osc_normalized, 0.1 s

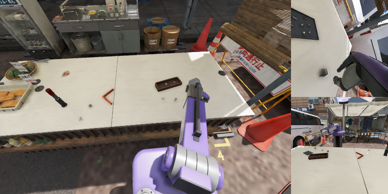R 517 -363 829, -41 2 -91, 2 -100 -3, 1, tips 15 33 122, 16 62 122, 6 36 87, -9 31 78, -18 32 70. Base. Head -5 54. Camera 29 164 1653, 59 -5 -81, -9 -100 0

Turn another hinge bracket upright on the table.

[0.007, 0.009, 0.006, 0.013, 0.057, -0.164, 0.98, 0.000, 0.000, 0.000, 0.000, 0.000, 0.000, 0.000, 0.000, 0.000, 0.000, 0.000, 0.000, 0.000, 0.000, 0.000, 0.000, 0.000, 0.000, 0.000, 0.000]
